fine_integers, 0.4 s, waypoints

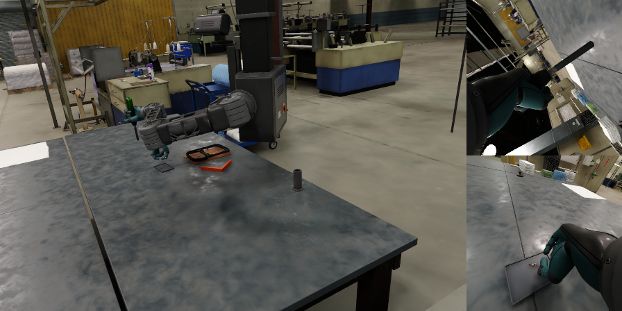R 667 -219 43, -5 33 -94, 99 15 0, 2, tips 17 35 107, 18 60 108, 6 43 74, -10 40 66. L 726 -5 356, 87 48 -8, -48 88 3, 0, tips 35 -64 103, 20 -38 67, 5 -37 67, -9 -34 61. Base. Camera -350 1439 772, 30 -88 -36, -95 -29 -8
66653,-21892,4250,-18635,-21725,-3268,169,1733,3487,10652,1842,5976,10816,621,4337,7418,-980,4016,6574,72551,-497,35564,-3917,16248,4080,0,3524,-6413,10278,1999,-3784,6737,545,-3688,6699,-946,-3412,6104,0,0,0

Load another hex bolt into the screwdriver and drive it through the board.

66588,-22285,2147,-18951,-21435,-3353,180,1725,3496,10651,1817,5936,10820,614,4360,7383,-982,4015,6584,72567,-503,35617,-3932,16296,4075,0,3434,-6451,10285,2101,-4688,5646,523,-4683,5890,-1006,-4117,5414,-8,-2,-5
